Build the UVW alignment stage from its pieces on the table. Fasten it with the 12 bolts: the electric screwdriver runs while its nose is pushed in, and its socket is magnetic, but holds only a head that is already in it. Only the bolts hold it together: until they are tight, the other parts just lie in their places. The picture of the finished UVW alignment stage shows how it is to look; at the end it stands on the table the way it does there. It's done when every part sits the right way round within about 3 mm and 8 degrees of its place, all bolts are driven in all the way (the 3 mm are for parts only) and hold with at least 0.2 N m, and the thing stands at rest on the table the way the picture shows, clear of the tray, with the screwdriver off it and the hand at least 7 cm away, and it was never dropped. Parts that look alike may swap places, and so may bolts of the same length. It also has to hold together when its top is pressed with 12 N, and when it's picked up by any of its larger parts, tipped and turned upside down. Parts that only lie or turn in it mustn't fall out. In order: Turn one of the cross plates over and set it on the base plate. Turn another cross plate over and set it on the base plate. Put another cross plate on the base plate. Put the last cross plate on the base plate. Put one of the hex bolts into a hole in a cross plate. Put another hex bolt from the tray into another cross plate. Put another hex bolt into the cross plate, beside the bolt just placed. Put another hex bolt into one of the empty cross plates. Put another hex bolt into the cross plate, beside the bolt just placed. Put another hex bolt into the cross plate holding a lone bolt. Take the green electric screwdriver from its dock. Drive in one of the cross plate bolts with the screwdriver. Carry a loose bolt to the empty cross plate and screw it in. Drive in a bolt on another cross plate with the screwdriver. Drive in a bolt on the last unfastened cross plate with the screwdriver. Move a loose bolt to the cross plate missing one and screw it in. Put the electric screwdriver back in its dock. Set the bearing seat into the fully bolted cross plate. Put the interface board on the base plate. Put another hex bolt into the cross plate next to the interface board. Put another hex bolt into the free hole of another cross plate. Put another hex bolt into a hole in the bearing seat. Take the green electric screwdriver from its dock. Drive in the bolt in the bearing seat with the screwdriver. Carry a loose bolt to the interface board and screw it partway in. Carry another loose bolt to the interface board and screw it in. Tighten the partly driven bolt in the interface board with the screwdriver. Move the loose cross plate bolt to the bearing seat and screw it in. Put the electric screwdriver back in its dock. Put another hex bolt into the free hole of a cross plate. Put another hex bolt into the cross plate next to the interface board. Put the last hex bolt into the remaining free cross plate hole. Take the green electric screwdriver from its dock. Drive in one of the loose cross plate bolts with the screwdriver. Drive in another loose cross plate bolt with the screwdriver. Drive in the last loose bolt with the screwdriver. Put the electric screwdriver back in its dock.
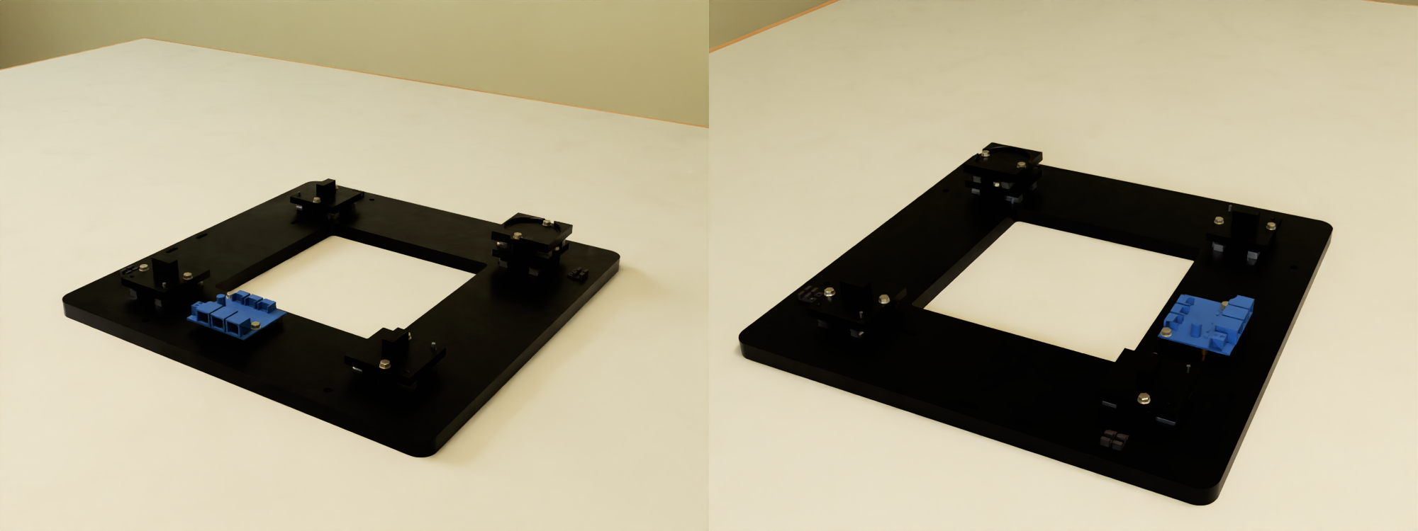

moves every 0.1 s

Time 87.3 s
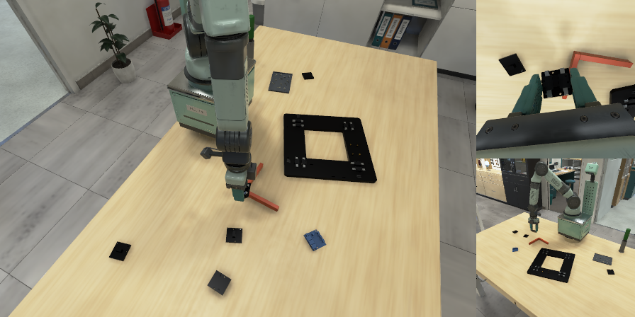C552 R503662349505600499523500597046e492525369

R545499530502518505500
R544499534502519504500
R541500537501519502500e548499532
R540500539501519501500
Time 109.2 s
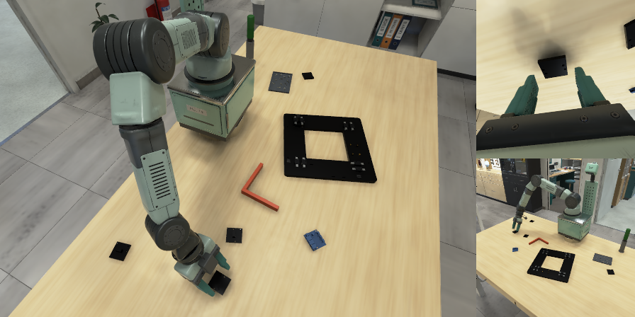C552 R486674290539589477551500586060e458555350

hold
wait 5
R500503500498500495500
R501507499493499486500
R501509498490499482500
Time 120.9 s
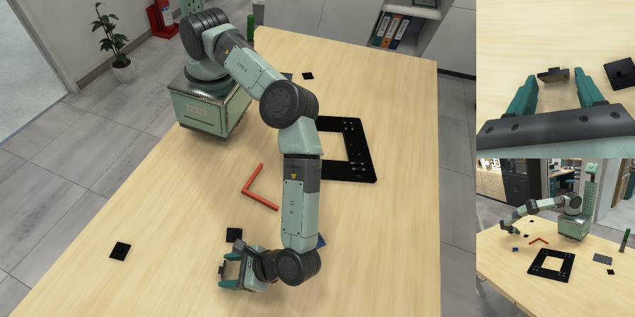C552 R489679296432572512518500598059e527591357

R499498500499500494500
R499498500498500488500
R499499500497500480500
R499499500496500474500
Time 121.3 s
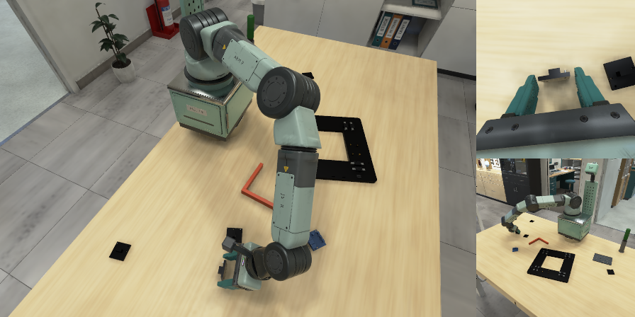C552 R489678296446583510518500598059e524580355

R499499500495500471500
R499500500495500471500
R499500500496500472500
R498500501496500471500
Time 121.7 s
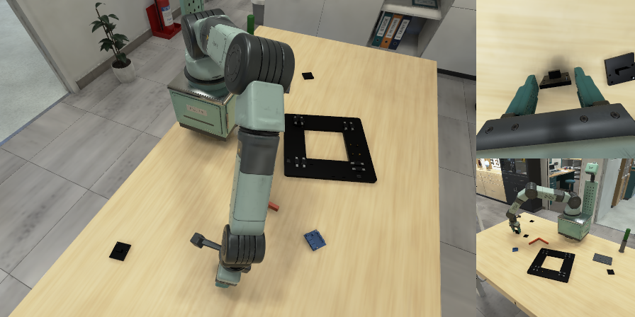C552 R488678296484599503518500598059e505562351

R498500501496500470500
R498500500495500471500
R498501500495501471500
R497501500496501470500
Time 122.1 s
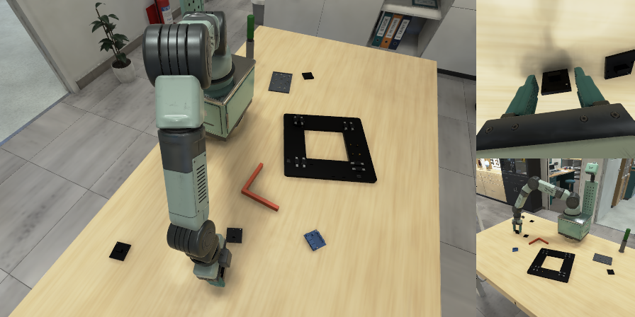C552 R488679296525597495518500598059e471556348

R498501500496500470500e419524505
R499502500496500472500
R499502501496500475500
R499502501497500481500
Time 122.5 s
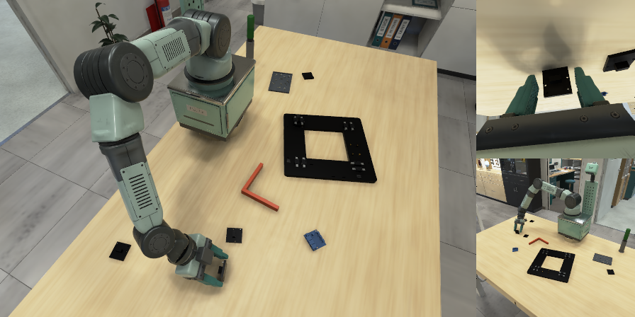C552 R487679296560579489518500598059e442568351

R499502501498500487500
R500502500499500493500
hold
hold
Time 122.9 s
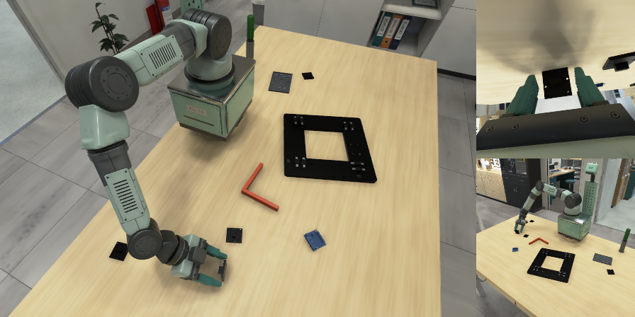C552 R487680296569571487518500598059e435574353

hold
hold
R500500500
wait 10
R500500500500500500477
hold
hold
hold
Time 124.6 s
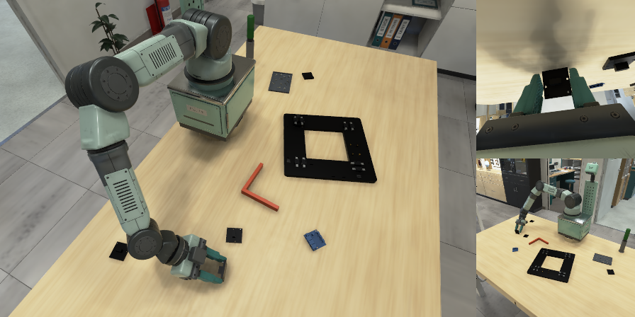C552 R487680296570571487518500598043e435574353

hold
hold
R500500500500500500492
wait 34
R500498500
R500492500
R502485502500501502500
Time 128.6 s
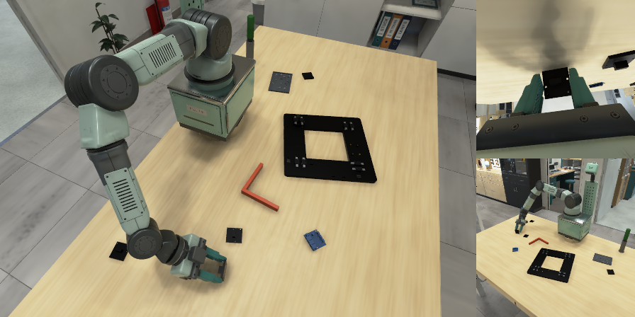C552 R487678296569571487518500598043e435573353

R508478509502504508500
R514474517503508514500
R519478525505511520500
R521485530507513522500
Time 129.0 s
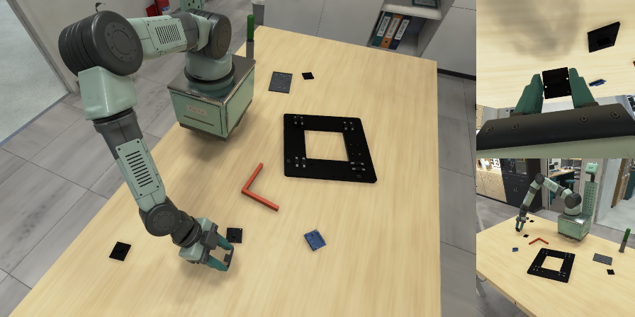C552 R492669303554583484529500596043e445553355

R522489532508514521500
R521490533508514520500
R522492531508514518500
R522494529508514515500
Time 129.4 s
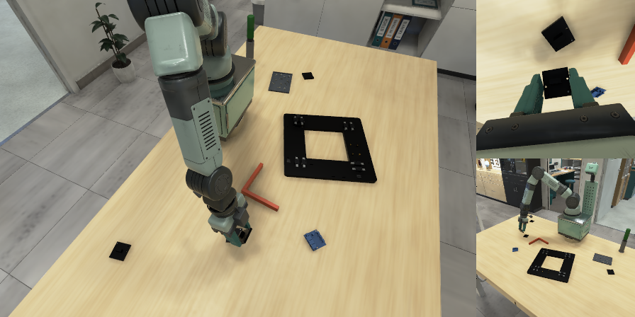C552 R502665316525596487548500588043e478535359

R522495530509514513500
R523495533509515512500
R526495536508517511500
R528496539507518509500e564500536
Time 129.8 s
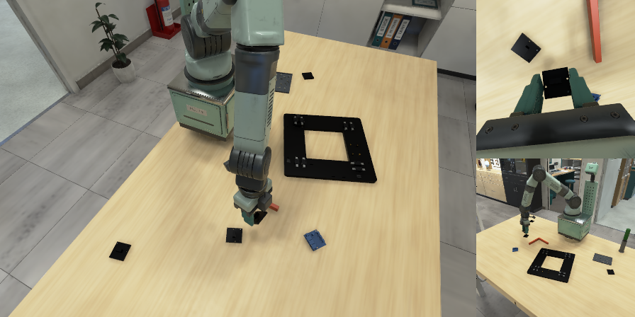C552 R512662330506600495567500574043e509531370

R530497541505519506500
R529498541504519503500
R530499542505520503500
R529501541507519504500
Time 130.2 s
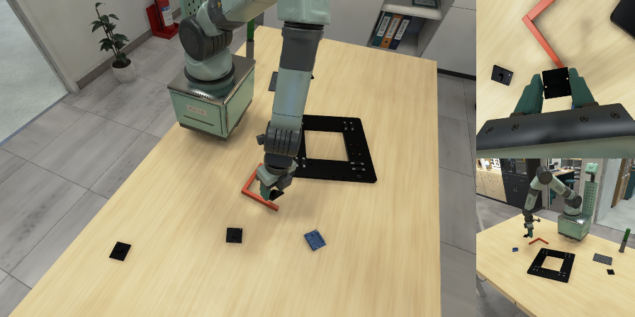C552 R525661347499600502585500552043e528530385

R529503542510519505500
R528503542513519506500
R527504541516519506500
R527505539519518505500e520520507
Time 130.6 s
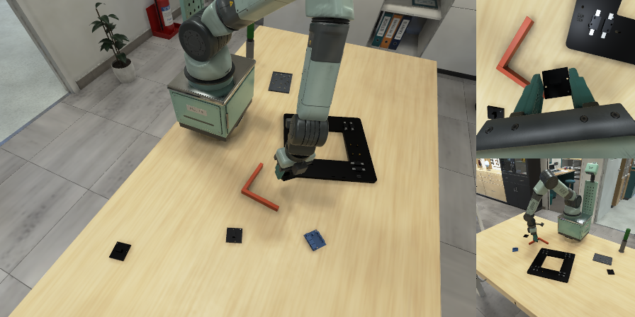C552 R537663365494598521596501527043e540535395

R526506537522517504500
R524507534523516503500
R522509531523515501500
R521512529523514500500
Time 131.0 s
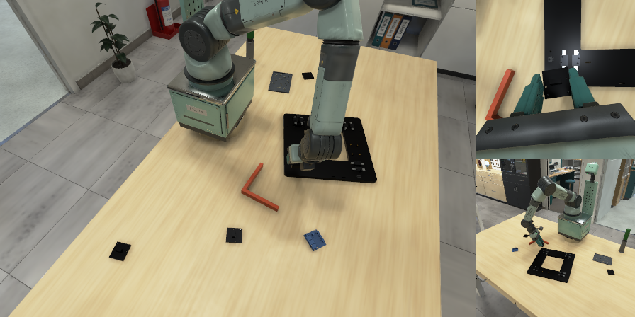C552 R548666380498586552600500503043e545545391

R517516524520512499500
R514518519517510499500
R508517511510506499500
R502513503
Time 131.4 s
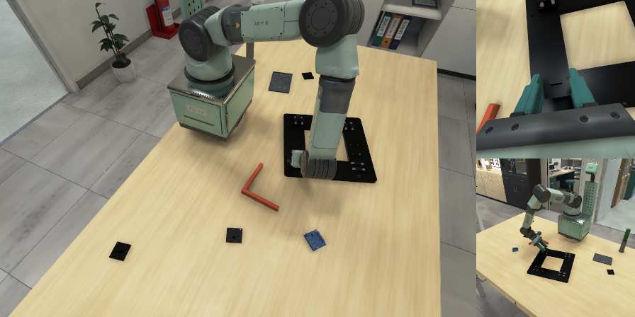C552 R553672388507571570599501489043e546557382

R500508500
hold
R500500500500500500500
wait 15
R500501500
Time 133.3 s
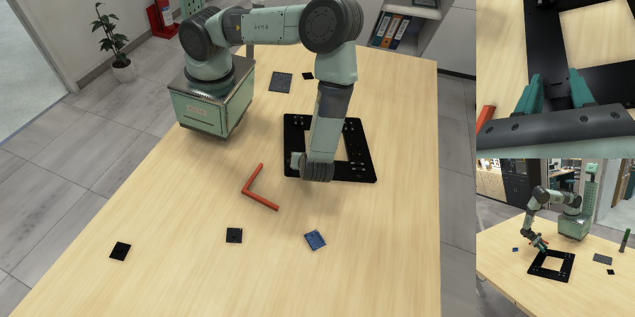C552 R553674388507571570599500489043e546559381

R501504500
R501504500
R501503500
R500502500
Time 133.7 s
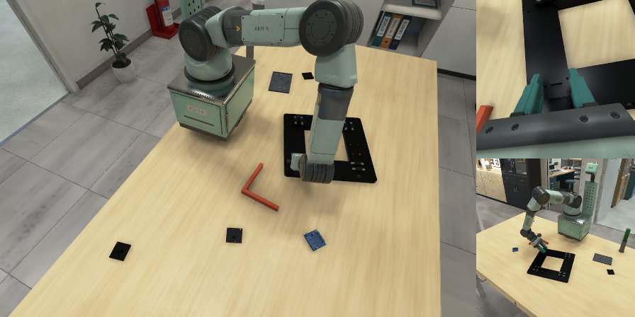C552 R554676388507571570599500489043e546560381

R500503500
R500503500
R500502500
R500502500
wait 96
R500502500500500500515
